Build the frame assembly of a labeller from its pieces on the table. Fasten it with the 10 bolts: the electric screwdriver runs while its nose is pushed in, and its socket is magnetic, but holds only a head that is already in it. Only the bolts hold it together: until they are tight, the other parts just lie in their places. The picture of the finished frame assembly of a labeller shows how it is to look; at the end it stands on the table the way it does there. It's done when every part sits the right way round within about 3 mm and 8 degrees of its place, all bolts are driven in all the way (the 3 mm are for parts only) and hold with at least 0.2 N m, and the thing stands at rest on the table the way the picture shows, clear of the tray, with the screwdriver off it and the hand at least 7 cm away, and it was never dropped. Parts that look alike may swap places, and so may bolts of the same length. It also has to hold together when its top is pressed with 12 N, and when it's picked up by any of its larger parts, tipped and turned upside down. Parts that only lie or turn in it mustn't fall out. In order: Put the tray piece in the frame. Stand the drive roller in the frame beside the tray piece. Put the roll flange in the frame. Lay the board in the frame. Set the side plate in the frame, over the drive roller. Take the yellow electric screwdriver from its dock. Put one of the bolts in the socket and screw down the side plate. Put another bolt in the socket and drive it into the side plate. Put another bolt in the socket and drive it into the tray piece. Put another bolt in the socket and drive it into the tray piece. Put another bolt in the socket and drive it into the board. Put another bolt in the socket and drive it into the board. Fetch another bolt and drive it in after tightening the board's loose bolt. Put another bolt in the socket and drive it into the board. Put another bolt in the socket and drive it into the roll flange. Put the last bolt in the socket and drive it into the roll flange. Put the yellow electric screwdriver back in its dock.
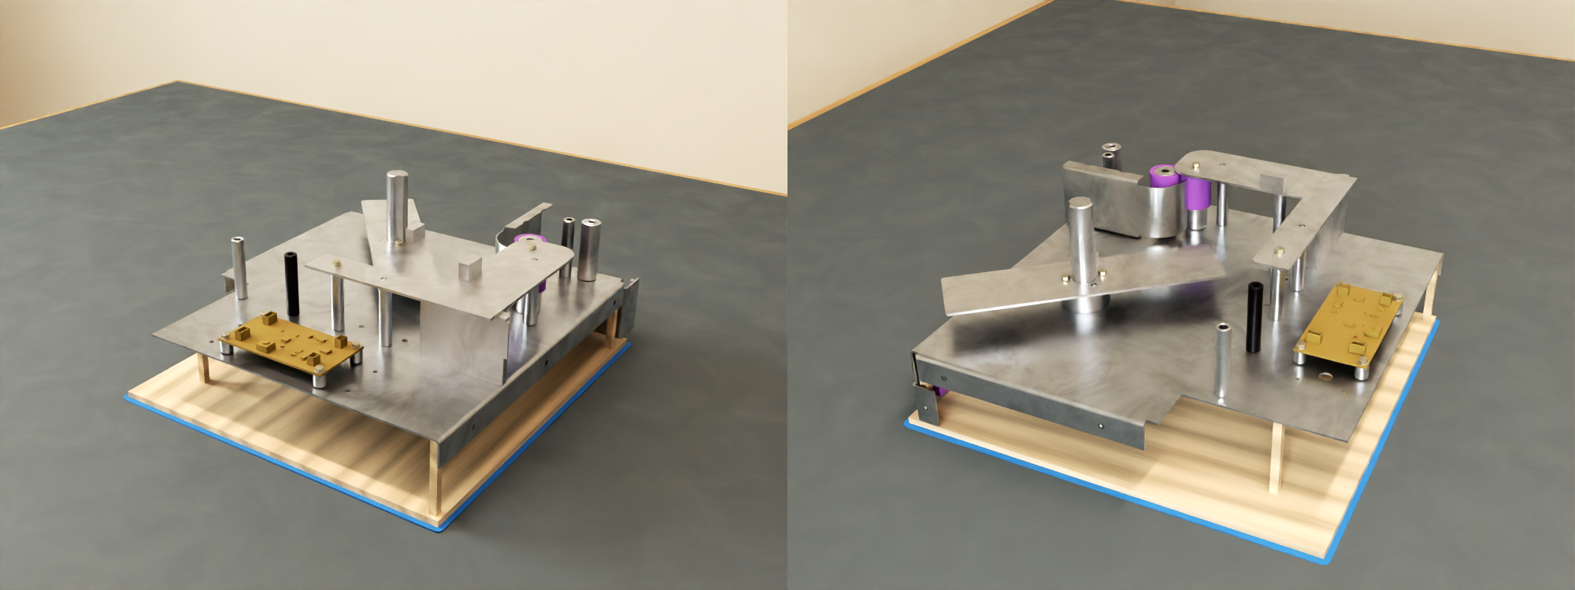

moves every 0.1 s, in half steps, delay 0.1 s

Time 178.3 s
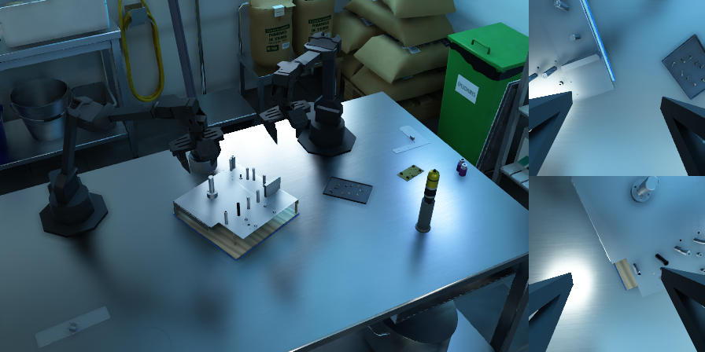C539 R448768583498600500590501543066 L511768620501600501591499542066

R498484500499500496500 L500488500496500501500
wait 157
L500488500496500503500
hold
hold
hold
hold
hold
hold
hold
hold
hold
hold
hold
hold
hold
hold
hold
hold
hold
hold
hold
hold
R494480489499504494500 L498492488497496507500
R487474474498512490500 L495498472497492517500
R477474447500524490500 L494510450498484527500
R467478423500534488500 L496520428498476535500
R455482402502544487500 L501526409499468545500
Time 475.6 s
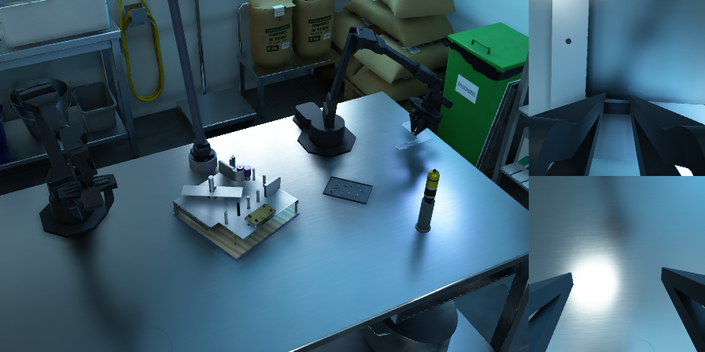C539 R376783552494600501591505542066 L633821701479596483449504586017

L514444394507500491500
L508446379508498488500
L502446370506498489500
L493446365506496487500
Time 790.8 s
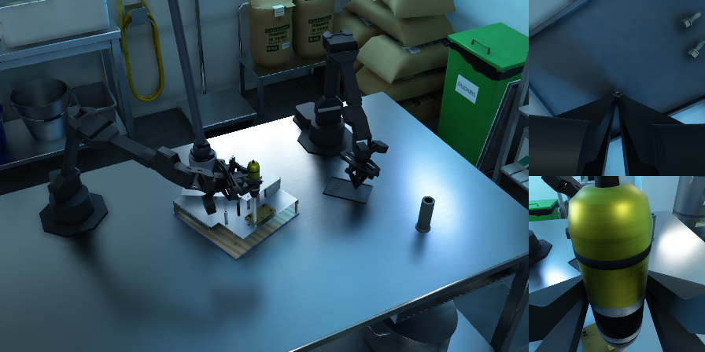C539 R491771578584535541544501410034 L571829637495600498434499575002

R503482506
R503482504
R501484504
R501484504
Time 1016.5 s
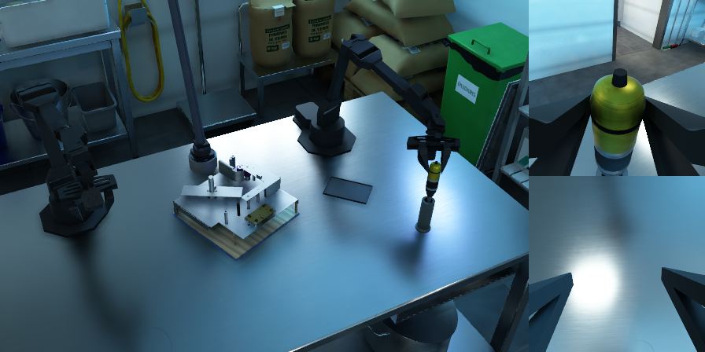C539 R376783552493600502591505542066 L621773587494530405400495505035

L502514500496498501500
L502510500498498500500
L502504500
L504502499
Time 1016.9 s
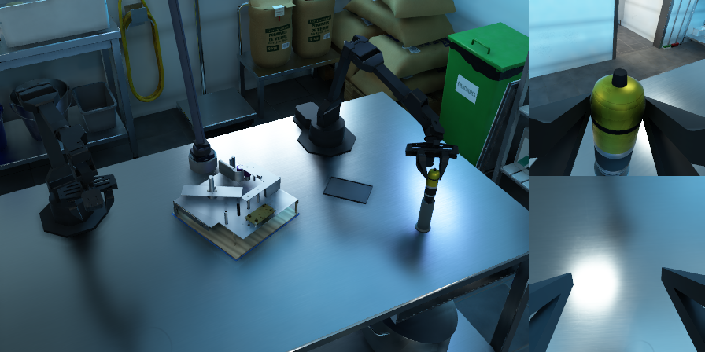C539 R376783552493600502591505542066 L621778587495530405400495504035

L502500500
hold
L502490500
L500482500497500496500
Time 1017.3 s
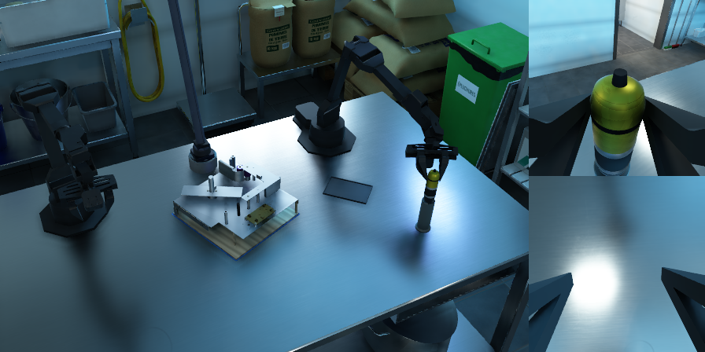C539 R376783552493600502591505542066 L622779587495530405400494503035

L500480500497500494500
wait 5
L500480500497500494531
L500476500495500497500
L500474500
hold
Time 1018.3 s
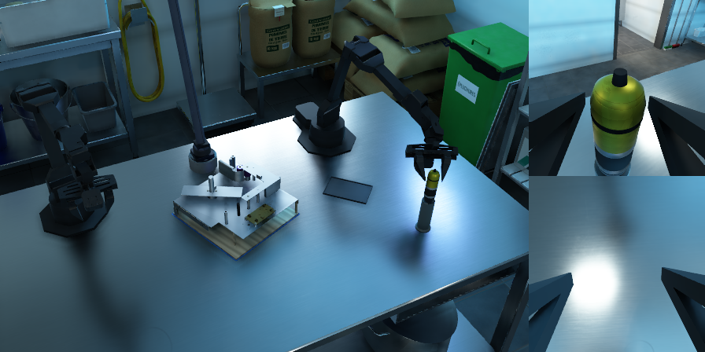C539 R376783552493600502591505542066 L622779587495530405400495503056

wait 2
L499470504
L498466511
L497460521
L500452535493500495500
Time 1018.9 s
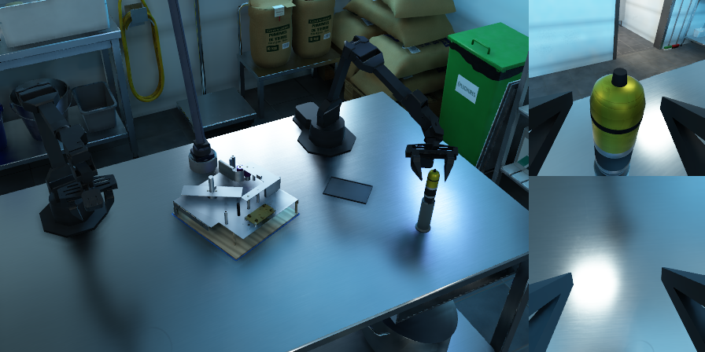C539 R376783552493600502591505542066 L621779588495530405400494503066

L502446546
L501442555
L502436559
L500426561
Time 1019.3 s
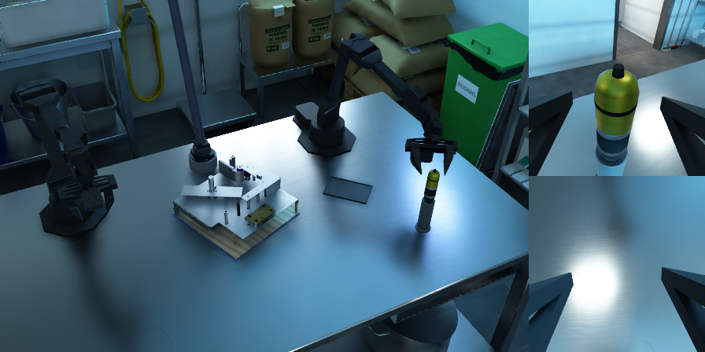C539 R376783552493600502591505542066 L622775594495529404400494503066

L498418561495502495500
L498412557495502493500
L498416549
L498430535
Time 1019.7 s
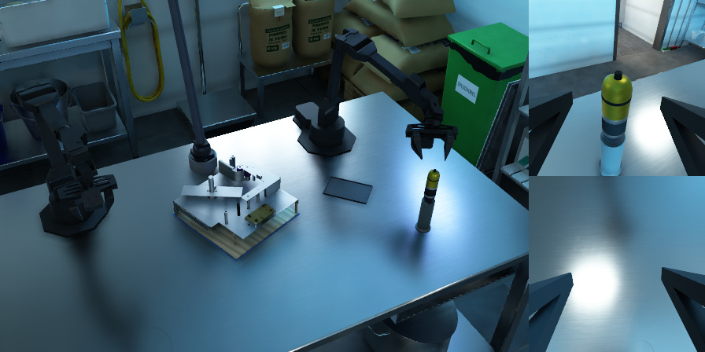C539 R376783552493600502591505542066 L623767603495528404400494504066

hold
L497464507
L498476500495500495500
hold
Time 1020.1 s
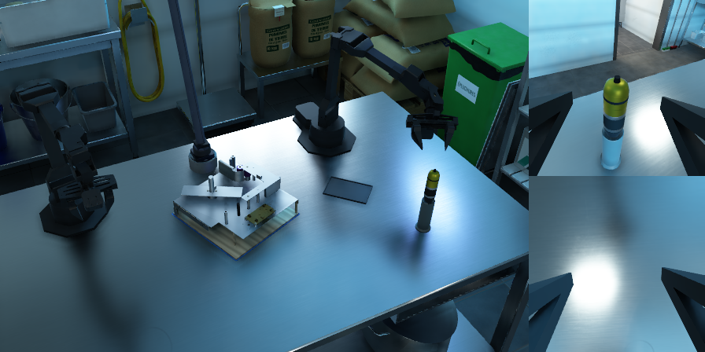C539 R376783552493600502591505542066 L623764606495529404400494504066

L498478500495500497500
hold
hold
hold
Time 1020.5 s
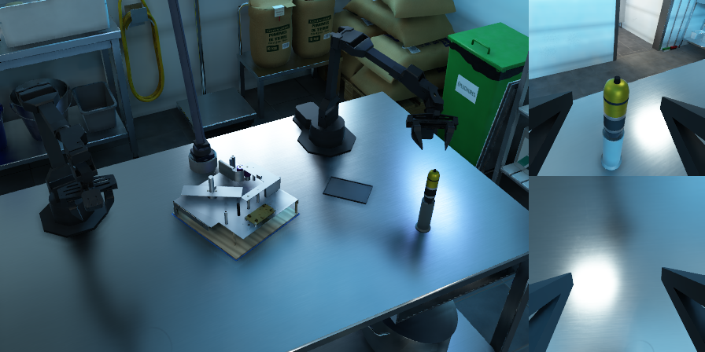C539 R376783552493600502591505542066 L623764606495529404400495504066

hold
hold
hold
hold
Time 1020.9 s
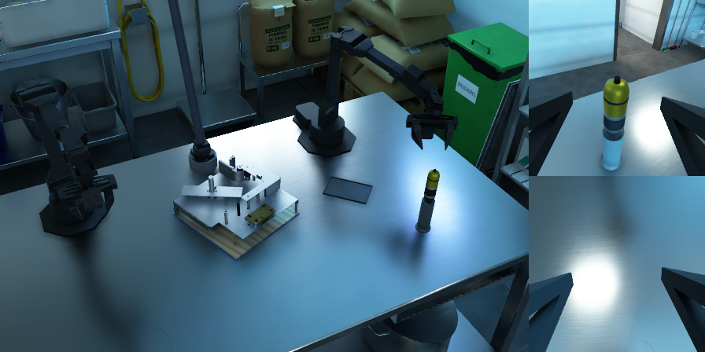C539 R376783552493600502591505542066 L623764606495529404400495504066

done
